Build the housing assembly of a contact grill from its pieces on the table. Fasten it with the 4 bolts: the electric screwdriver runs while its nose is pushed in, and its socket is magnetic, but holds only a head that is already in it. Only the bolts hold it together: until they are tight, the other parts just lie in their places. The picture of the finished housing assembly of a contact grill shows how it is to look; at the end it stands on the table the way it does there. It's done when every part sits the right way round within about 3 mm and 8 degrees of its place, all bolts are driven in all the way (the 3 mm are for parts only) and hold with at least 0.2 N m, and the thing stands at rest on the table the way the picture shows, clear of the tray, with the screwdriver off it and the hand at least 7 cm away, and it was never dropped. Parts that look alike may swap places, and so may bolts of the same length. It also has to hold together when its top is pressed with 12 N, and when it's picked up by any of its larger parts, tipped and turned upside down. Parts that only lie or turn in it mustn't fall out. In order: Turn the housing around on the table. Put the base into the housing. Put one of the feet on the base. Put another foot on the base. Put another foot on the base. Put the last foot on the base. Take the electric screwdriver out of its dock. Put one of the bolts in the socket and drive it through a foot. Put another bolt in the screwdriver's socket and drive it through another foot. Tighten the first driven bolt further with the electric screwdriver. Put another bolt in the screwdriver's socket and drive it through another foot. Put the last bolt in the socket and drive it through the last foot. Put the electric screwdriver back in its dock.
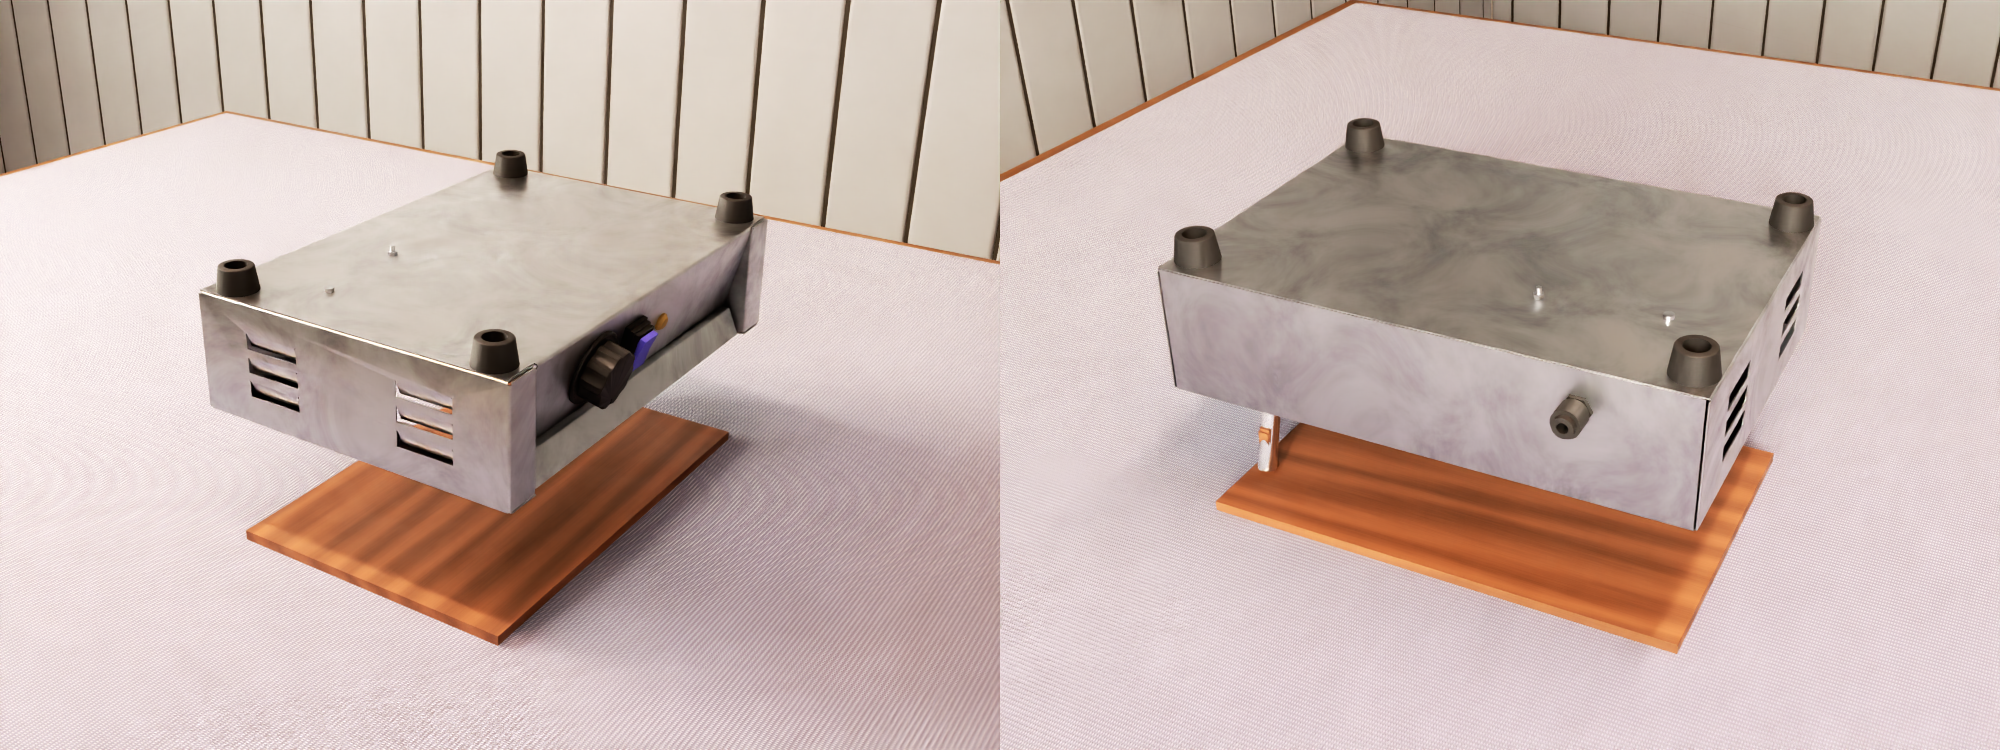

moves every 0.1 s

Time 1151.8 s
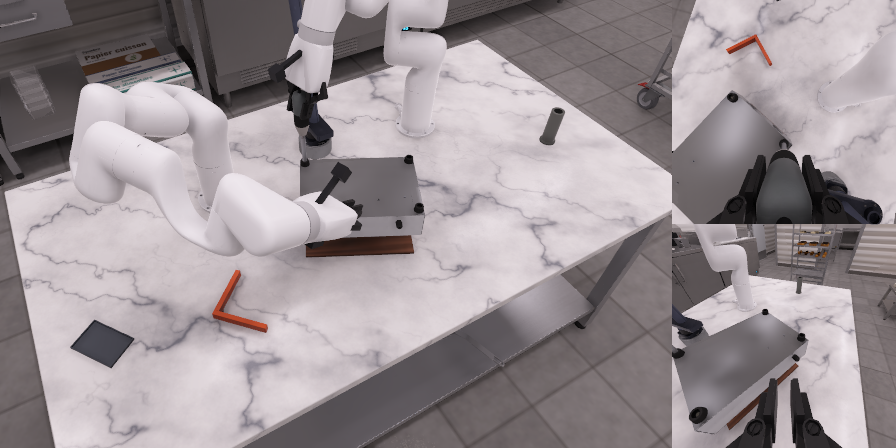C549 R508694429556550566577499436013e386657450 L478681494476594477429499571036e556623595

hold
L500506500
hold
hold
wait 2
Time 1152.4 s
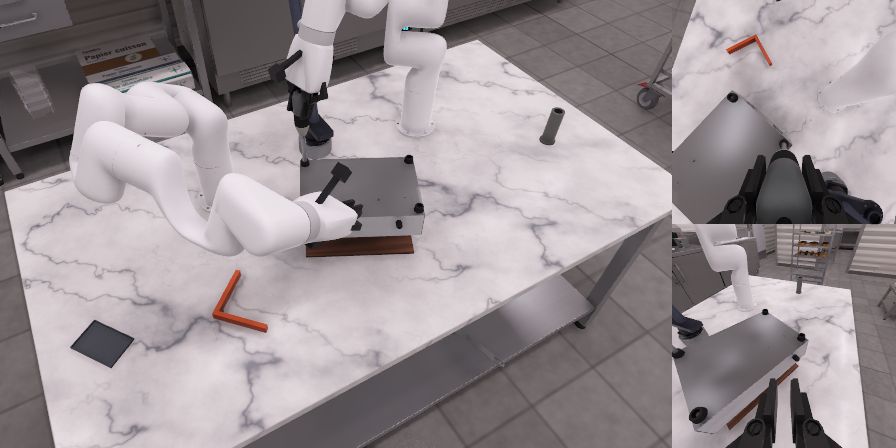C549 R508694429556550566577499436013e386657450 L478681494476594477429500571036e556623595

hold
L500507500
hold
hold
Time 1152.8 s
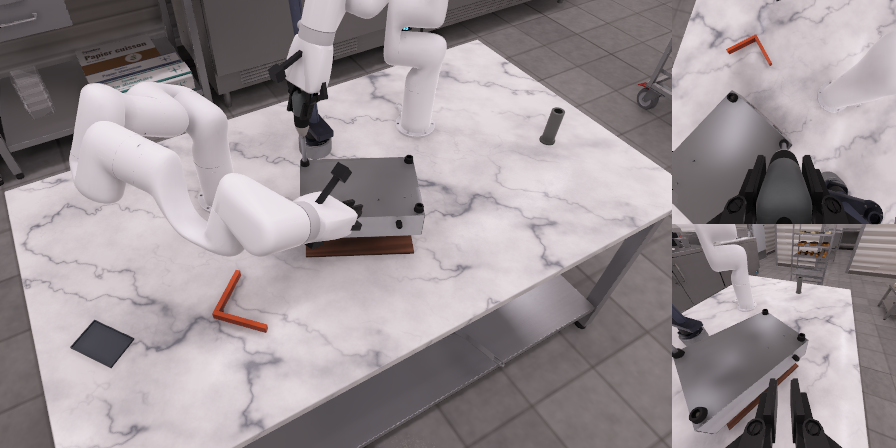C549 R508694429556550566577499436013e386657450 L478681494476594477429500571036e556623595

hold
hold
hold
hold
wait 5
